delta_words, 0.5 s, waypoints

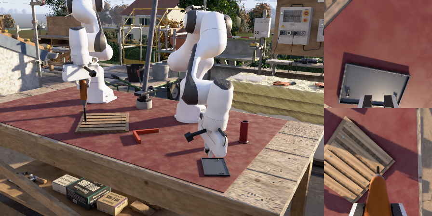R -392 350 1593, 5 100 -5, -68 0 -73, 34. L 184 509 1153, -12 99 12, -24 -15 96, 16. Camera 1341, 0 28 96, 100 -1 0

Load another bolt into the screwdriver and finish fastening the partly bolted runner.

R up 1 tipaway 0 close 9 L right 42 down 27 near 44 tipnear 8 cw 15 tipright 5
